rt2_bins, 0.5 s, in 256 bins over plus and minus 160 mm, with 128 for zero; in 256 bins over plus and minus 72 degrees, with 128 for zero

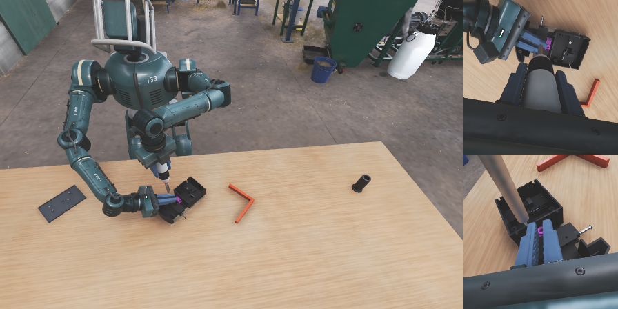R 543 113 76, -27 85 -45, 95 31 1, 8. L 533 105 253, 0 0 -100, -61 79 0, 37. Base. Camera 1007 230 863, -64 15 -75, 16 99 6

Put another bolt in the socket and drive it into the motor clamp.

0 125 160 120 120 127 133 234 120 171 128 128 129 92 255 128 128 128
